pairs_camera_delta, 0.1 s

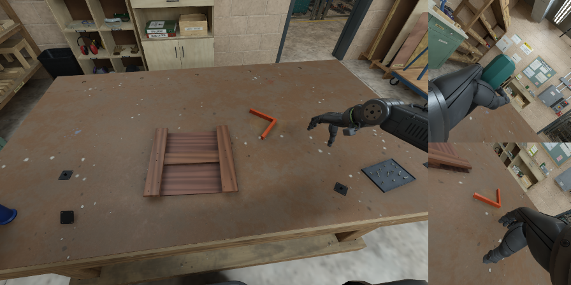R 369 -25 674, 0 65 76, -45 -68 58, 75, tips 12 -5 105, 18 83 106, 3 83 106, -11 84 102, -23 81 89. L -605 16 414, 54 -65 53, 84 45 -30, 0, tips 14 -25 105, 16 -32 99, 5 -36 69, -9 -33 67, -19 -31 66. Base. Camera 596, 0 -66 -76

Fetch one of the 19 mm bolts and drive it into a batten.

R: position x=+0 y=+0 z=+0 grip=+1 thumb thumb_x=+0 thumb_y=-1 thumb_z=+0 index index_x=+0 index_y=+1 index_z=+0 middle middle_x=+0 middle_y=+0 middle_z=+0 ring ring_x=+0 ring_y=+1 ring_z=+0 little little_x=-1 little_y=+2 little_z=-1 | L: position x=+0 y=-3 z=-4 rotation rx=-0.1 ry=-0.2 rz=+0.2 thumb thumb_x=+3 thumb_y=-21 thumb_z=-6 index index_x=+3 index_y=+14 index_z=-9 middle middle_x=+0 middle_y=-1 middle_z=-7 ring ring_x=+0 ring_y=-1 ring_z=-12 little little_x=+1 little_y=-2 little_z=-15 | base forward=+0 left=+0 turn_left=+0.0
